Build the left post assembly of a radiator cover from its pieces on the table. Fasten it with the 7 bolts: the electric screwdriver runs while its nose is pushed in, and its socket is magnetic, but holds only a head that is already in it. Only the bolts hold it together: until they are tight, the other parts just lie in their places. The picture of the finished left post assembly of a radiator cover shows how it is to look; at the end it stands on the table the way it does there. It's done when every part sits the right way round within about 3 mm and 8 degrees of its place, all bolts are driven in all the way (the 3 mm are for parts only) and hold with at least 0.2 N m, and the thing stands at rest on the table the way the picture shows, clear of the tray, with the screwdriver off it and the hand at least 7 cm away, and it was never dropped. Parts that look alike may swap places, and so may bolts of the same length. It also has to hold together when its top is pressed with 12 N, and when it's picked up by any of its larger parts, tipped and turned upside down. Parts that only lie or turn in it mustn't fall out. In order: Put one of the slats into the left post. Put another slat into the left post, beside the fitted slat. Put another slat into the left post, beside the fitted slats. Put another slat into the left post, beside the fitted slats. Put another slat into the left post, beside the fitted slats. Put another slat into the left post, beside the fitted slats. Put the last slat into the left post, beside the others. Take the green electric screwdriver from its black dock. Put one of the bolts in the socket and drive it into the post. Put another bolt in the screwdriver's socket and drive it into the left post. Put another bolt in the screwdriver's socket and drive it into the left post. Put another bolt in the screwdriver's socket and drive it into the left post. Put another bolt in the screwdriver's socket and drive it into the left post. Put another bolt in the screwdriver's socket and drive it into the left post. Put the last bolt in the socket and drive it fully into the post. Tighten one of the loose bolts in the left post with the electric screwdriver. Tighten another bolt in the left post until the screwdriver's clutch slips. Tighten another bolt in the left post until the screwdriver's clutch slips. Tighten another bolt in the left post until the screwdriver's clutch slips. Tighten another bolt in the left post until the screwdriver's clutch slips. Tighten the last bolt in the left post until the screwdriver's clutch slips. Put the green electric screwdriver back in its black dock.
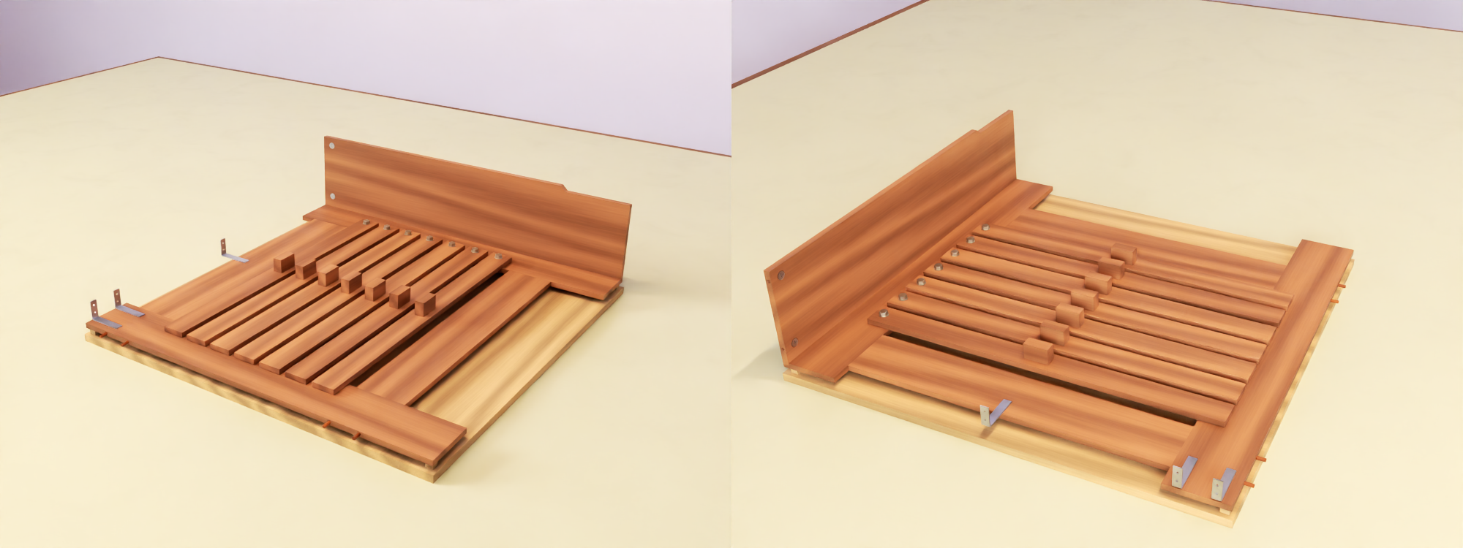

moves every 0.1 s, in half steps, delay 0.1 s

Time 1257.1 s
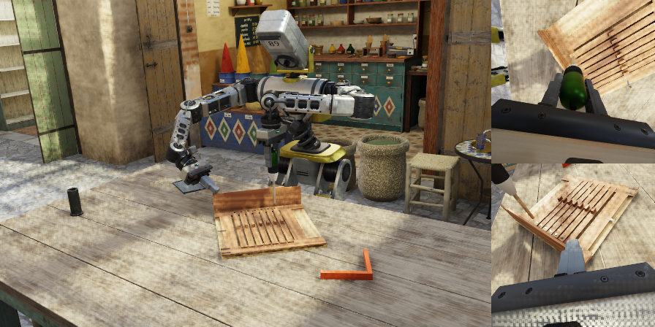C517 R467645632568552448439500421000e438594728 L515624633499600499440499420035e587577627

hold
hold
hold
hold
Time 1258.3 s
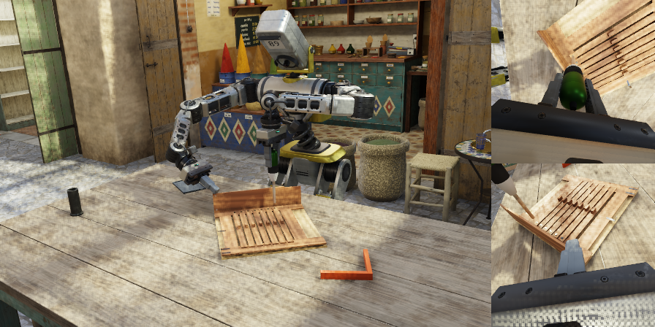C517 R467645632568552448439500421000e438594728 L515624633499600499440499420035e587577627

L502438499
L499422503
R498492504 L485422517
R499468506 L467430538e460454512
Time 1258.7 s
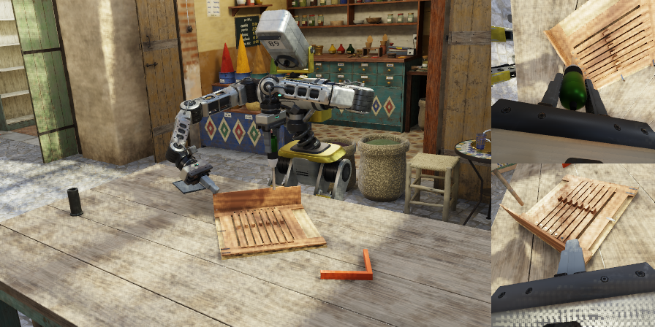C517 R467645632567553448439500421000e438594728 L515609633499600499440499420035e586572627

R498434504 L451452558e449446516
R499416503 L443476570
R501404502 L438494573
R500398504500498500514 L435502573e429486522
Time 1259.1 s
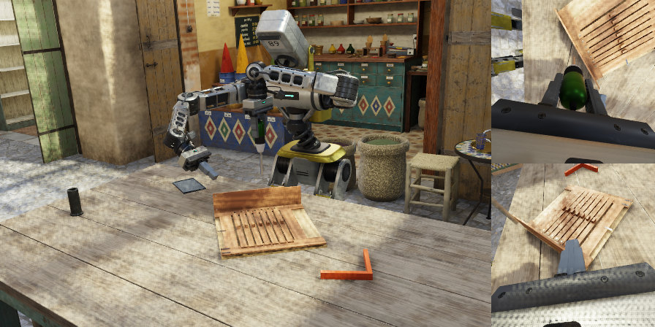C517 R467630632567553449439500421000e436586730 L504601646499600499440499420035e575562630

R499400524498498497509 L434502571
R498416552495500492513 L431498571
R498446578490500488500 L430498572
R500474595486500483516 L432498575e426490548
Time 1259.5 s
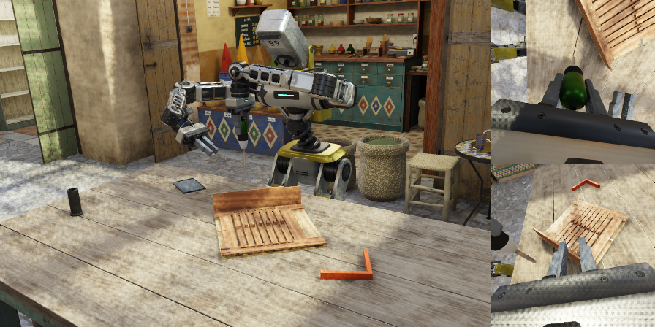C517 R466610640569549447439500420022e432576738 L489602662500600499440499420035e558560637

R501492602487500480500e472524608 L440502570
R502496599485498481513 L450506559
R501494597486498483500 L470516538
R495490599488498482511 L489526519
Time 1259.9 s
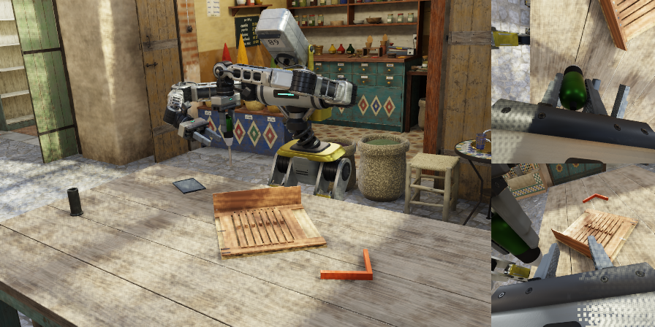C517 R467608662575534443439500420049e426580762 L477603676499600499440499420035e543558647

R494490590488498482500 L499518506
R502492584486496483500
R504500576491492487500
R496516541 L501500497
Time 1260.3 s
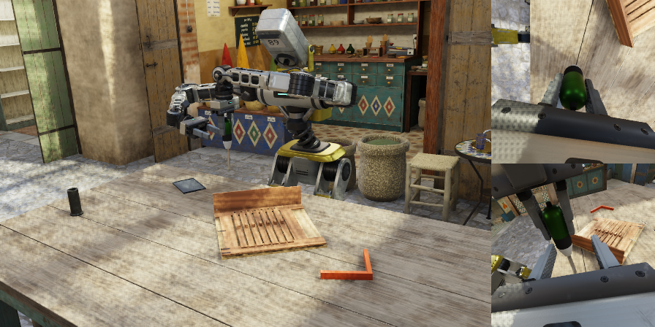C517 R466606680577519440438499421060e427584783 L476606678499600500440499420035e542560647

R498518518 L500498500
hold
hold
hold
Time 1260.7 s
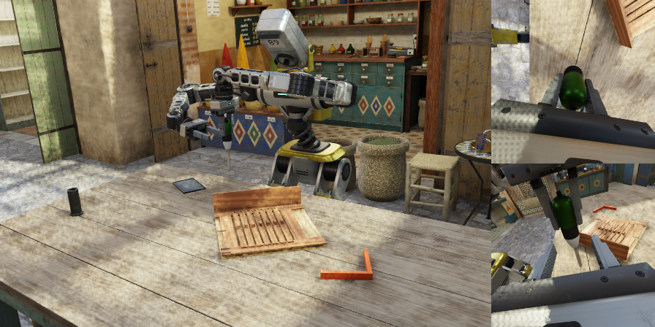C517 R465609684578518440439500420060e429585788 L476606678499600499440499420035e541560647

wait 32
R503500501
R516502495
R531504485497498499500
R538506478
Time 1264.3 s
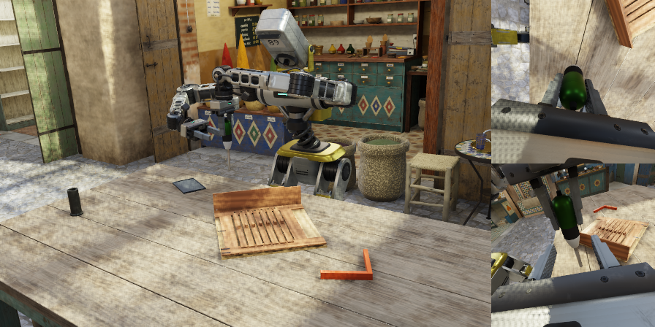C517 R467609684578518440439500420060e428586787 L476606678499600499440499420035e541560647

R538508473
R538508473
R536506474
R529506479
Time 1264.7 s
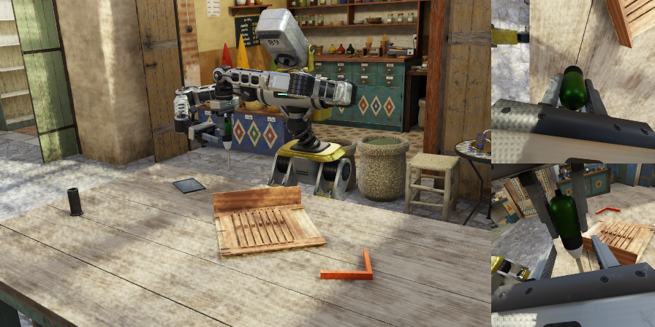C517 R475611678579517441440499420060e427588781 L476606678499600499440499420035e541560647

R522506483
R513504491
hold
R500500500
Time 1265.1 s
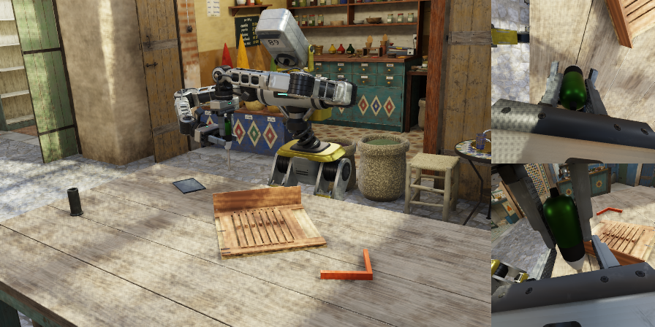C517 R480612674579517441440499420060e427589777 L476606678499600499440499420035e541560647

R500500500500500500460
R500500500500500500460
R500500500500500500460
R500500500500500500490 L500500500
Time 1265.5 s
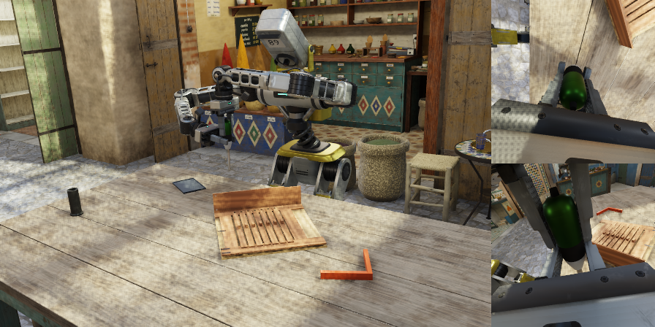C517 R480612674579517441440499420035e427589777 L476606678499600499440499420035e541560647

R500500500500500500490
R500500500500500500490
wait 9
L500498500500500500515
hold
hold
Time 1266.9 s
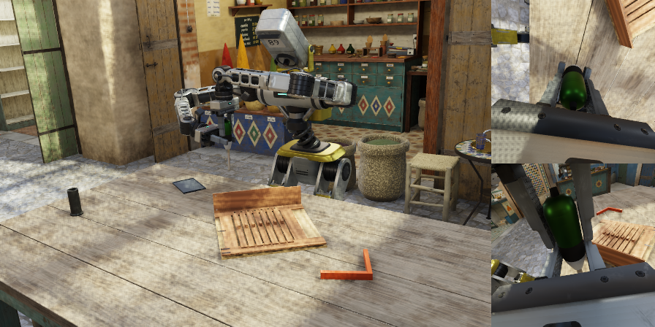C517 R480612674579517441440500420035e427589777 L476606678499600500440499420051e541560647

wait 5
R500498500
hold
L500494500500500500505
L503476501
L503454501
L502438499
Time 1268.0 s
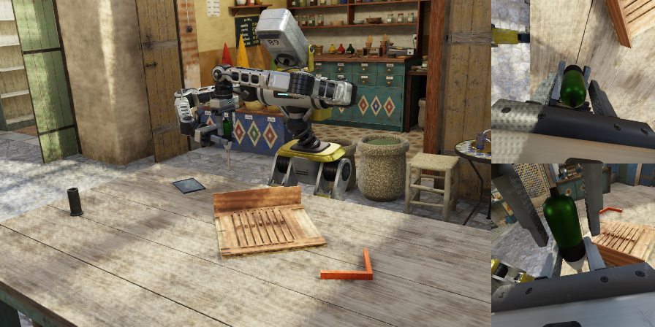C517 R480612674579517441440499420035e427589777 L476603678499600500440499420055e542558648

L501432497500500500505
L501436497
L499448498
L500472500
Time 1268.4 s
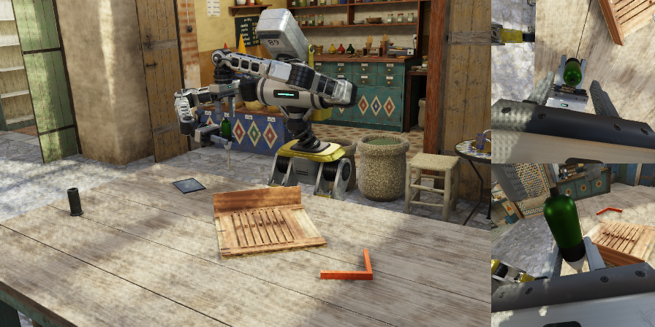C517 R480612674579517441440499420035e427589777 L476590677499600500440499420060e542553650

hold
hold
hold
hold
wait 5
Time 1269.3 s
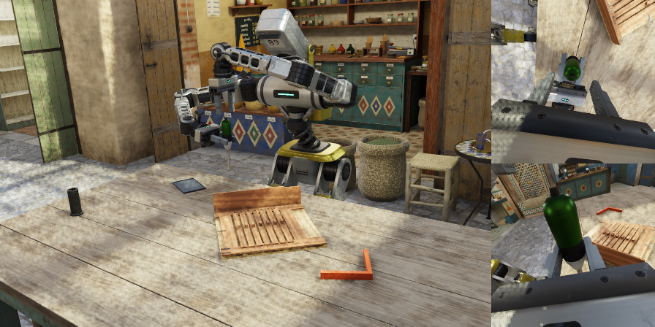C517 R480612674579517441440499420035e427589777 L476586677499600500440499420060e541552651

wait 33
L508500495
L529498486e527490480
L549498476e551478469
L568496468
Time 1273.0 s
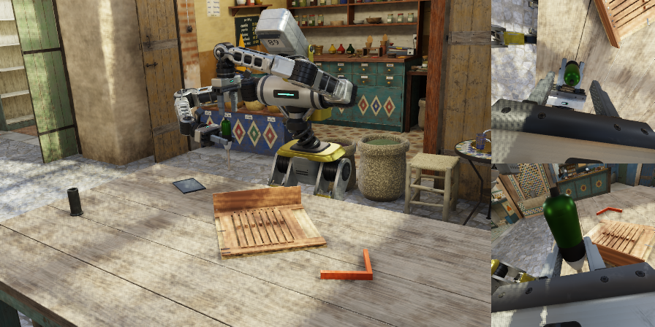C517 R480612674579517441440499420035e427589777 L481586675499600500440499420060e544551649

L580498465e575494454
L589502461
L594502461
L594498461e592498469
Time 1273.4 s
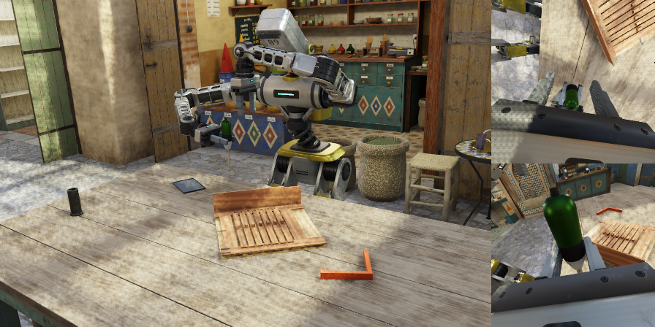C517 R480612674579517441440499420035e427589777 L499586667498600499440499420060e561549640

L594496461e600486481
L594498461501500497500
L597504459
L600508457e602526489
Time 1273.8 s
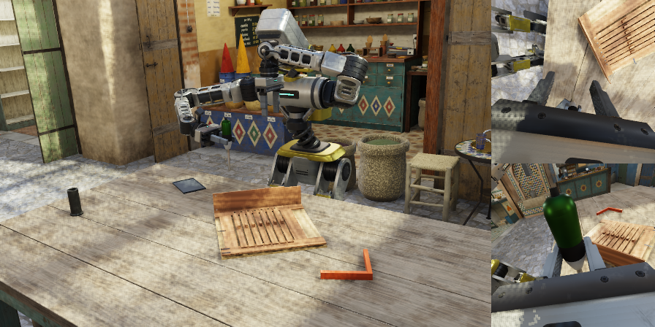C517 R480612674579517441440499420035e427589777 L519586658499600500440499420060e582549634

L596518457499500498500
L585538462
L561562473
L532584487
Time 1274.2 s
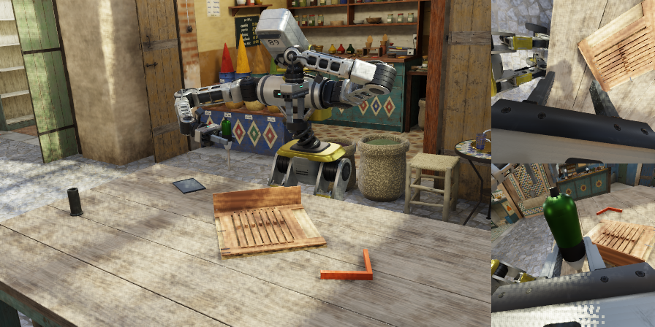C517 R480612674579517441440499420035e427589777 L539593649499600499440499420060e604557632

L509600496e522538498
L500606500
L501602502
L504596502
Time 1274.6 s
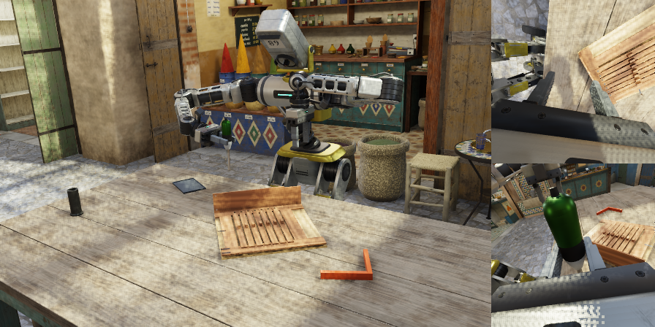C517 R480612674579517441440499420035e427589777 L541615648500600499440499420060e611566631

L504584500
L502568499
L501548502
L501522502
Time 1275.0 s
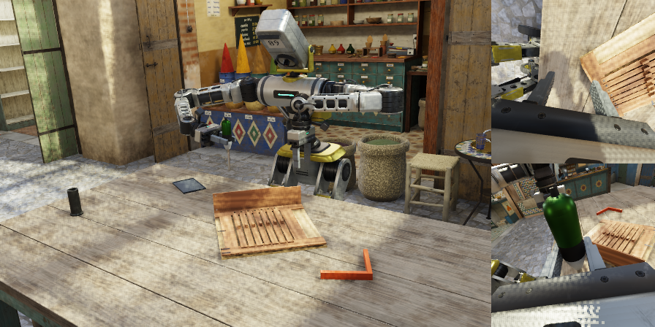C517 R480612674579517441440499420035e427589777 L542632648500600499440499420060e612575630

hold
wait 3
L500500500
E497498
E480491
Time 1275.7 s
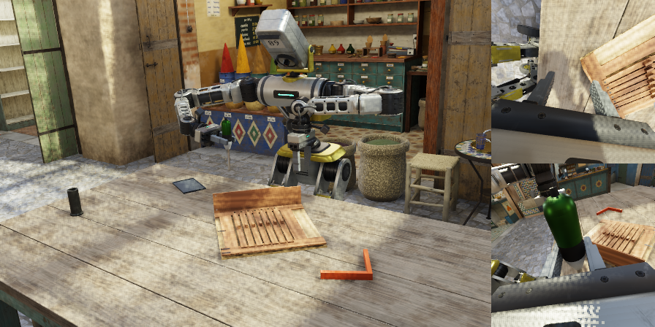C517 R480612674579517441440499420035e427589777 L542634649500600499440499420060e612576630

E451477
E418462
E390449
E373441
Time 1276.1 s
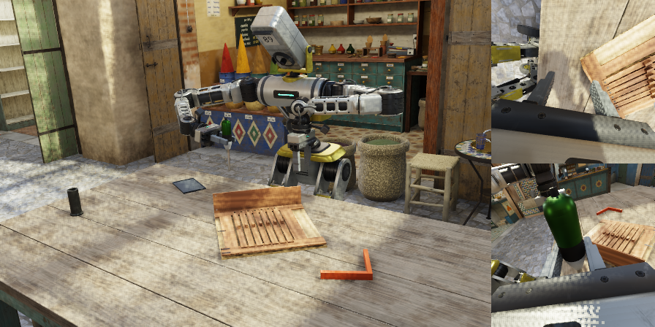C517 R480612674579517441440499420035e427589777 L542634649500600499440499420060e612576630

E370440
E383446
E410459
E446475
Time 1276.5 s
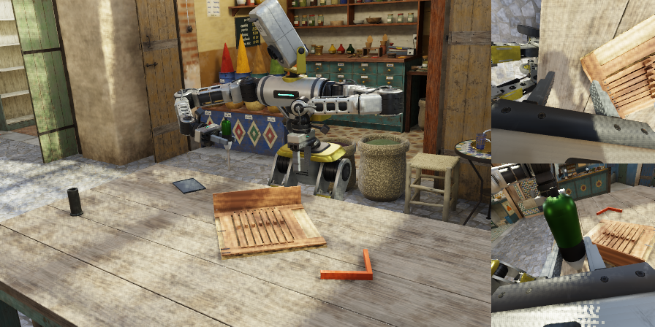C517 R480612674579517441440499420035e427589777 L542634649500600499440499420060e612576630

hold
hold
hold
hold
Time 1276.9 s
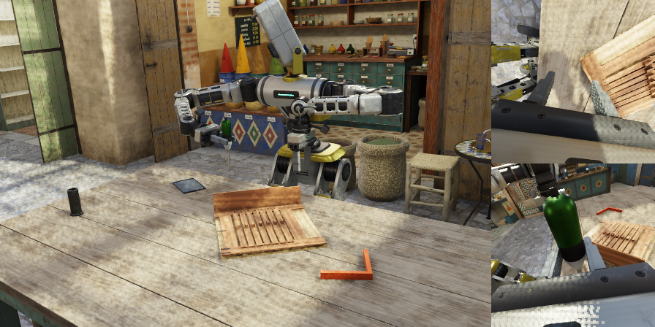C517 R480612674579517441440499420035e427589777 L542634649500600499440499420060e612576630

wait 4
B500500501
R502498498 L504500498500498500500 B500500508
R509498491500496500500e497494484 L512500499500496500500 B500500520
R522498480500492500500 L526500499500492500500 B500500535
R529500475500490500500 L536500498500490500500 B500500548
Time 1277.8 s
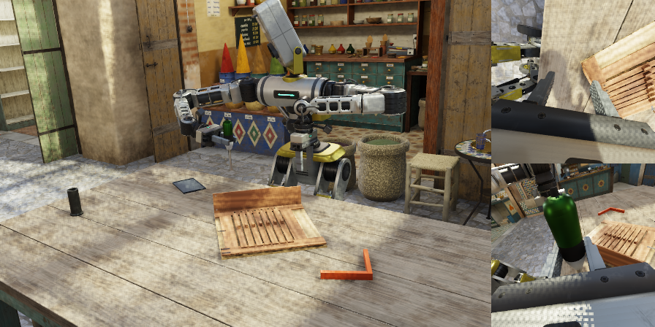C517 R483612672581517444443499418035e426589772 L546634648500600499443499418060e616576633

R532498476500490500500 L538500500500488500500 B500500558
R528498479500490500500 L534500502500490500500 B500500566
R525498483500492500500 L528500505500492500500 B500500570
R519498491500494500500 L520500504500494500500 B500500571
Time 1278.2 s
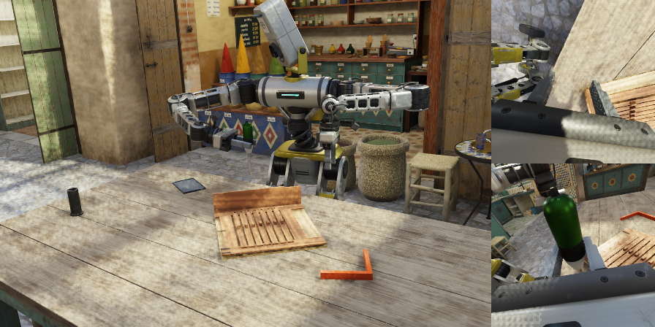C517 R506612655594517470469500405035e426590732 L573634650500600499469499405060e649577657

R510498497 L511500504 B500500570
R500500500 L502500501 B500500565
R492500503498502499500 L493500496500502500500 B500500556
R483498506498506499500 L483500493500504500500 B500500546
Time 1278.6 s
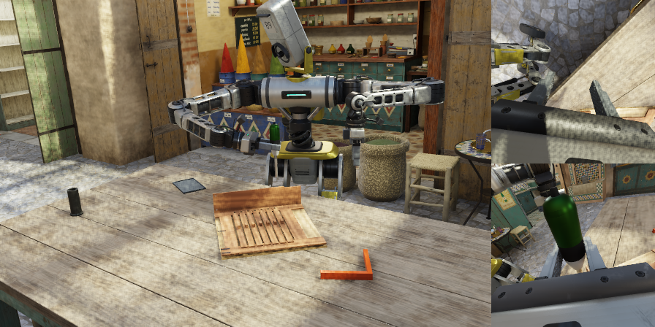C517 R526612647598517489489500401035e430590710 L592634657500600499489499401060e662577674

R473498507500508500500 L476500490500508500500 B500500534
R464500508500510500500 L471500486500510500500 B500500519
R460500509500512500500 L465500483500512500500
R461498510500512500500 L464498485500512500500
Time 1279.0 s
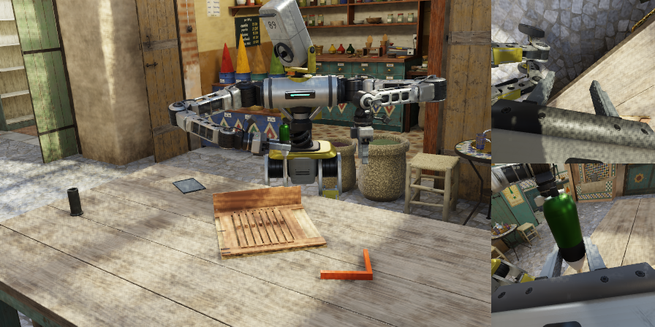C517 R530612646598517493493499400035e429590706 L596634658500600499493499400060e664577679

R473498508500508500500 L474498489500508500500
R488498504 L487500494
R496500502
L500500500500500500500
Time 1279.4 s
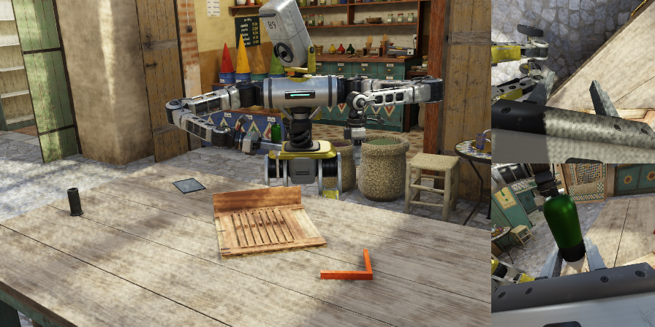C517 R525612648598517488488499401035e427589710 L591634656500600499488499401060e661576675

R500498500 L500500500
hold
R498498499
hold
R500500500
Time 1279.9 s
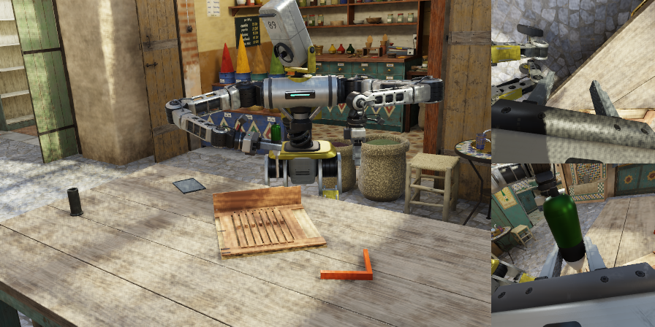C517 R525612648598517488488499401035e427589710 L591634656500600499488499401060e661576675

R502500501
hold
hold
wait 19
R487498494500506500500
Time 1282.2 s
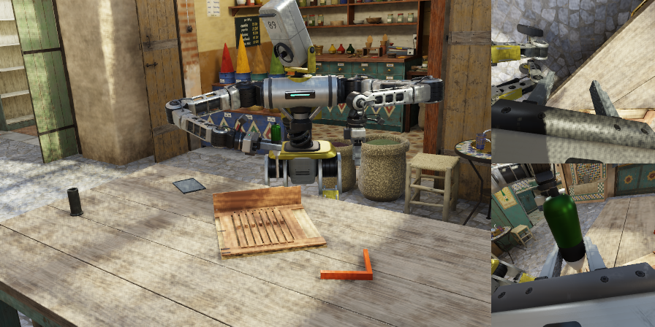C517 R525612648598517488488499401035e427589710 L591634656500600499488499401060e661576675

R469498485500512500500
R447498475500520500500
R432498465500526500500
R420498457500530500500
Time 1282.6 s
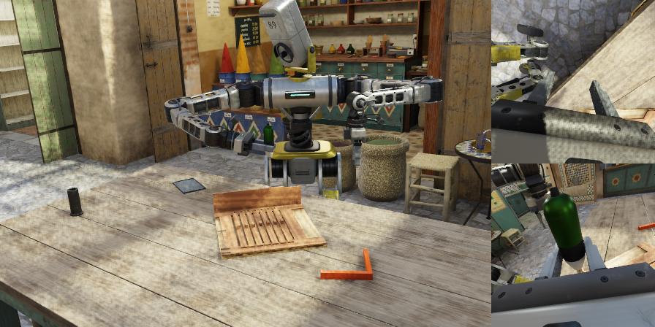C517 R516612643596517477477499403035e426589714 L591634656500600499488499401060e661576675

R411500450500534500500
R403500447500538500500
R400498447500538500500
R402496448500538500500
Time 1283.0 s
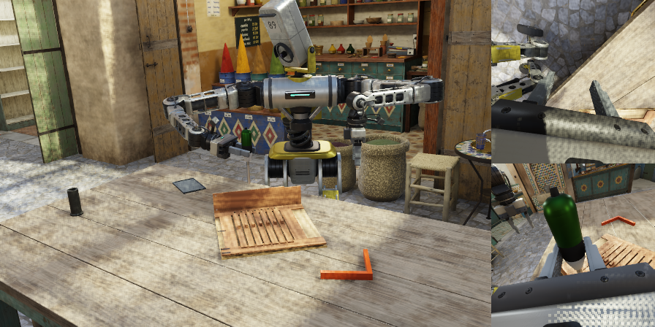C517 R496612632586517452452499412035e423588723 L591634656500600499488499401060e661576675

R406496449500538500500
R407496452500538500500
R402496451500540500500
R400498452500540500500
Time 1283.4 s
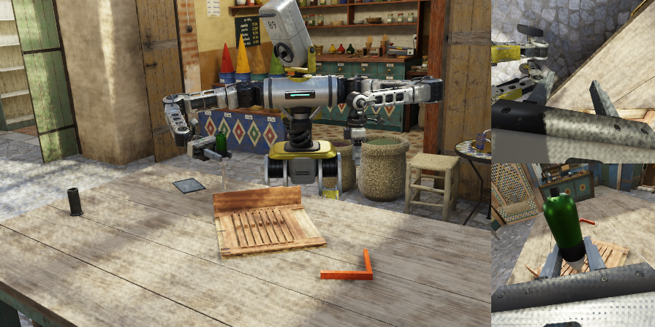C517 R475612621569518430429499430035e422587729 L591634656500600499488499401060e661576675

R400498452500538500500e499494502
R398500453500538500500
R398500453498538499500
R398500453500538500500
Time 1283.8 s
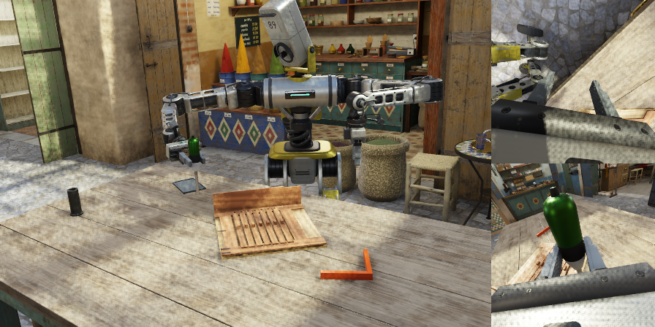C517 R449612609542517411410500457035e422587729 L591634656500600499488499401060e661576675

R398496453499538502500
R400492452499538502500
R398496453500540500500
R394494460500542500500
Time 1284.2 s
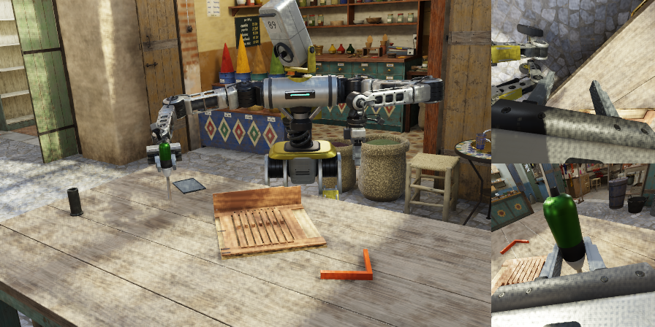C517 R429611600518518403402499481035e423588725 L591634656500600499488499401060e661576675

R387496470500542500500
R384496485500544500500
R387498501500546500500
R391498516499542502500
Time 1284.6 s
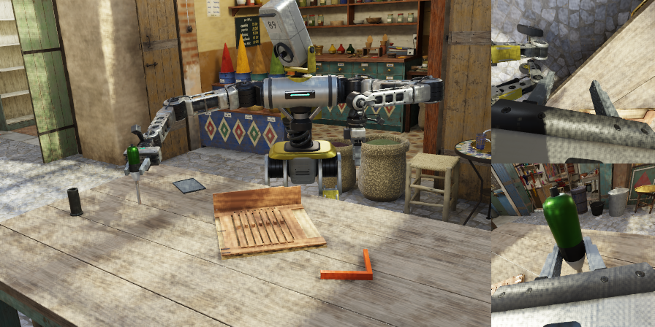C517 R404611595486518403401500514035e424588719 L591634656500600499488499401060e661576675

R397500528499536502500e500514503
R403500542500532500500
R409500553500530500500
R412496563500528500500
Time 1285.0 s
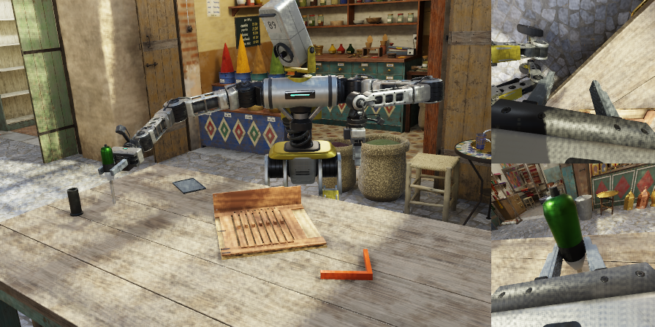C517 R381612602460518410408499540035e424590719 L591634656500600499488499401060e661576675

R415498570500526500500
R420498576500524500500
R425500579500524500500
R428500579500524500500
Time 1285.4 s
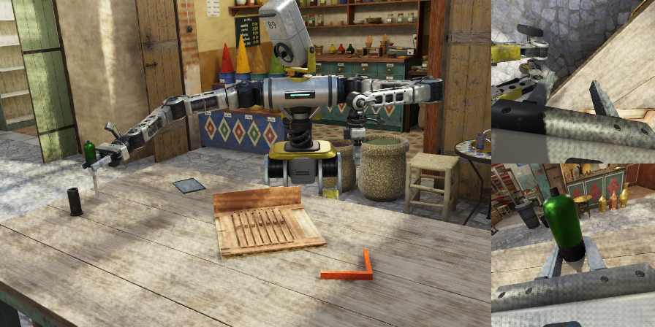C517 R363612618444518419418499557035e422589727 L591634656500600499488499401060e661576675

R426498575499524502500
R427496573499524502500
R431496574500526500500
R433498575500524500500
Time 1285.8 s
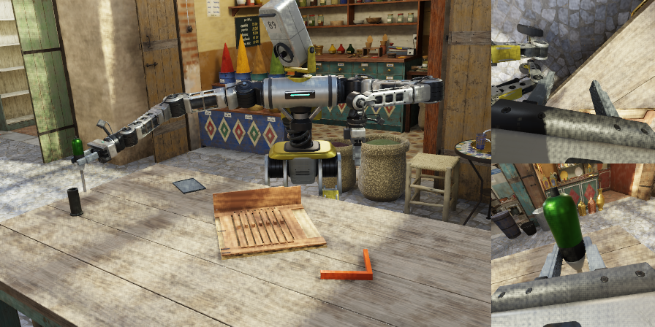C517 R347611635430517431430499571035e421587733 L591634656500600499488499401060e661576675

R434500573500522500500
R444498563500518500500
R457496551500514500500
R469496537500512500500
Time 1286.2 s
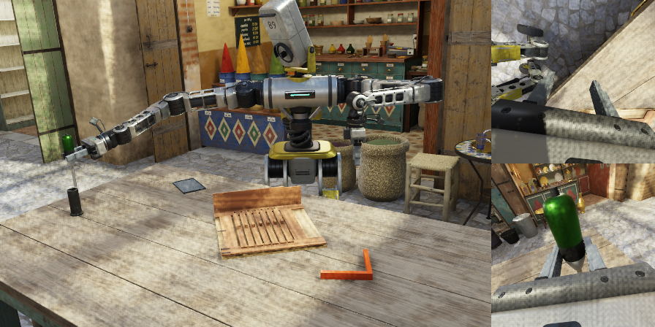C517 R334611650420518443442499581035e421586736 L591634656500600499488499401060e661576675

R480498522500508500500
R490500510
hold
hold
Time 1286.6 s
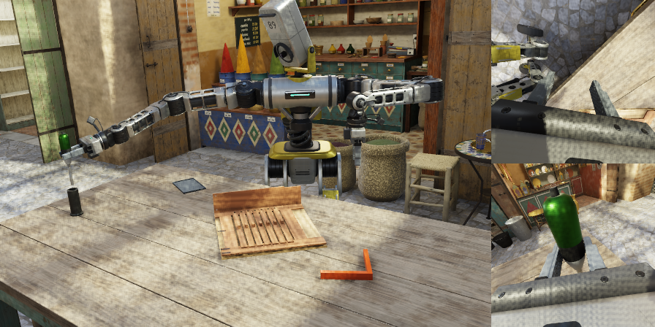C517 R330612654417518447446500584035e421586737 L591634656500600499488499401060e661576675

hold
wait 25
R498506499
R498526496
R496546495
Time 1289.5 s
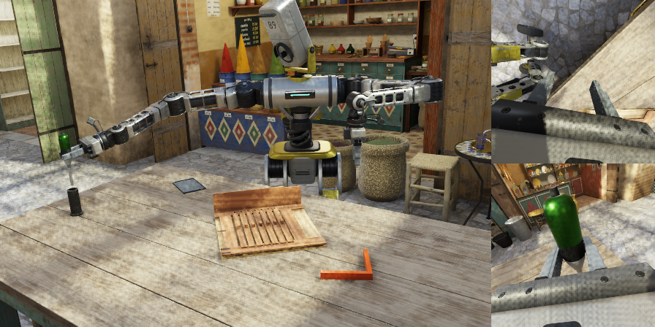C517 R329613654417518446446500584035e421586736 L591634656500600499488499401060e661576675

R496556495
R495558497
R497560498
R498558499
